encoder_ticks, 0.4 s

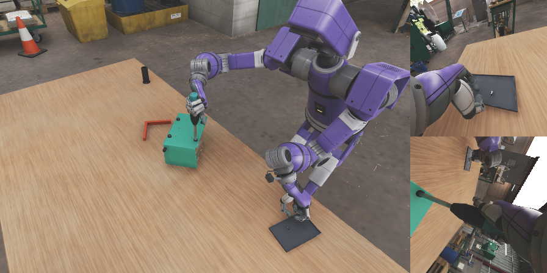R joints 73 64 -29 114 88 -42 -91, 594 -210 275, 93 8 -37, -11 99 -7, 0, tips 65 96 78, 21 31 78, 5 28 69, -11 24 53. L joints 44 -16 -5 109 -61 -115 95, 453 224 25, 26 10 -96, 38 -92 1, 3, tips 18 -34 106, 18 -60 108, 6 -43 74, -10 -40 66. Torso joints 362. Base. Camera 1009 461 845, -46 -61 -65, -79 61 0
2878,2773,1715,3341,3052,1570,1017,0,65,96,78,21,31,78,5,28,69,-11,24,53,2547,1870,1995,3291,1351,739,3124,3,18,-34,106,18,-60,108,6,-43,74,-10,-40,66,362,0,0,2048

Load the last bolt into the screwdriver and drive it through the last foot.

2875,2773,1716,3341,3052,1575,1011,0,64,95,80,22,31,70,5,29,63,-11,27,51,2585,1932,1987,3206,1438,739,3194,3,18,-35,106,18,-60,107,6,-43,74,-10,-40,66,362,0,0,2048
